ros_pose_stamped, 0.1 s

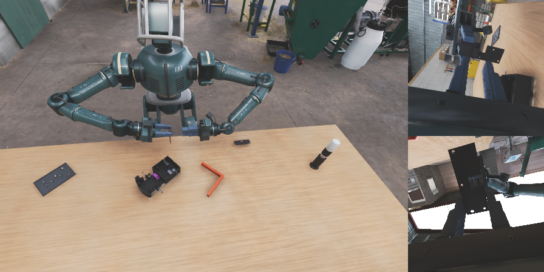R 387 -10 191, 1 98 -19, -100 1 0, 32. L 384 64 173, 0 -100 -1, 0 1 -100, 22. Base. Camera 1005 12 863, -64 15 -75, 16 99 6
right_pose: {position: {x: 0.3865, y: -0.0099, z: 0.1907}, orientation: {x: -0.543, y: 0.547, z: 0.450, w: 0.452}}
right_gripper: {position: 0.0319}
left_pose: {position: {x: 0.3845, y: 0.0644, z: 0.1726}, orientation: {x: 0.001, y: -0.712, z: 0.703, w: 0.002}}
left_gripper: {position: 0.0223}
base: {forward: 0.0000, left: 0.0000, turn_left: 0.000}

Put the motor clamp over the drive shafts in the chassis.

right_pose: {position: {x: 0.3864, y: -0.0098, z: 0.1905}, orientation: {x: -0.543, y: 0.547, z: 0.450, w: 0.452}}
right_gripper: {position: 0.0270}
left_pose: {position: {x: 0.3843, y: 0.0609, z: 0.1726}, orientation: {x: 0.001, y: -0.711, z: 0.703, w: 0.002}}
base: {forward: -0.0001, left: -0.0001, turn_left: 0.000}
